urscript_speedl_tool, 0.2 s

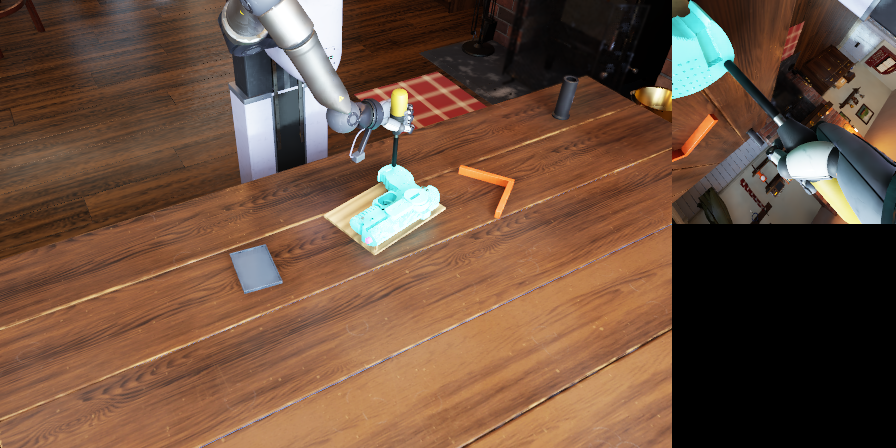R 190 720 1143, 97 22 -6, 2 17 98, 0, tips 31 50 88, 16 28 67, 4 26 65, -8 22 61. Base. Camera 884, 1 67 74, 100 -1 0

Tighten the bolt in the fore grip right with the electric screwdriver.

speedl(in_tool([-0.011, -0.001, 0.001, -0.05, 0.00, -0.01]), a=5)
rq_move(255)
set_thumb([0.000, 0.000, 0.000])
set_index([0.000, 0.000, 0.000])
set_middle([0.000, 0.000, 0.000])
set_ring([0.000, 0.000, 0.000])
set_base([0.000, 0.000, 0.00])
